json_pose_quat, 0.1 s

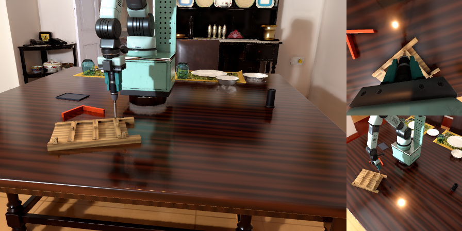R 360 -57 157, -9 1 -100, 15 99 0, 31. Camera 1436 313 429, -94 -12 -33, -13 99 1
{"arm": {"position": [0.360, -0.057, 0.157], "rotation": [0.043, -0.077, -0.996, -0.003], "gripper": 0.031}}

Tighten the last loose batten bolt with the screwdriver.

{"arm": {"gripper": 0.000}}
